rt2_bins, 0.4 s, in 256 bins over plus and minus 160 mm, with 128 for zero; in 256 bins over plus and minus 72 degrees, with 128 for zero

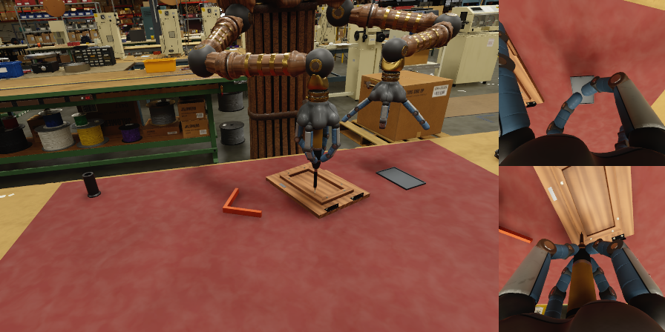R 756 -112 174, 2 1 -100, 72 70 2, 23, tips 0 -21 177, 23 0 177, 1 22 177, -20 2 178. L 568 231 170, 0 0 -100, -81 58 0, 5, tips 0 12 163, 146 0 157, 0 -12 163, -146 0 157. Base. Camera 1594 -454 589, -89 13 -44, 17 98 -5

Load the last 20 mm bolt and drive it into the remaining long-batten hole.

0 129 128 122 128 128 128 243 128 128 128 128 128 128 128 128 128 128 128 128 128 128 128 128 128 128 249 128 128 128 128 128 128 128 128 128 128 128 128 128 128 128
